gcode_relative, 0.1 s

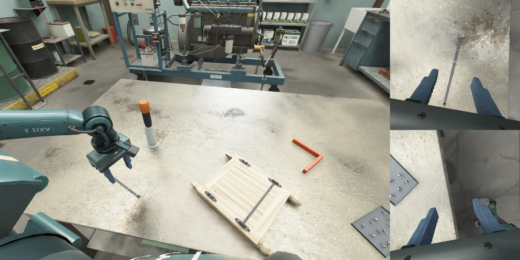R 349 -350 107, 4 -13 -99, -95 -31 0, 60. L 318 400 104, 0 0 -100, -99 16 0, 56. Base. Head 25 41. Camera 106 36 584, 68 32 -66, 42 -91 0

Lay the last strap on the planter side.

T2 G91 G1 X0.3 Y-0.3 Z-0.9 A0.0 B0.0 C0.0 S52.4
